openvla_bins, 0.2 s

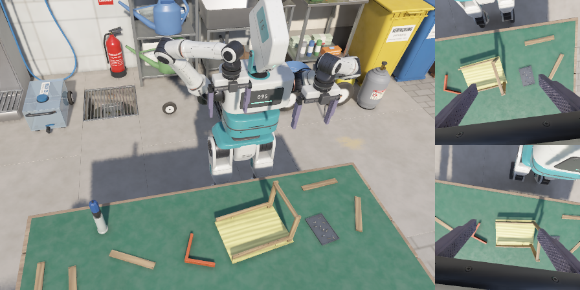R 41 -133 1322, -4 71 71, 97 -14 20, 128. L 358 -86 1298, -5 70 71, 97 -14 20, 128. Base. Camera 1395, 4 -70 -71

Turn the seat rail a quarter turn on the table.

128 128 128 128 128 128 255 127 130 129 128 127 127 255 128 128 128
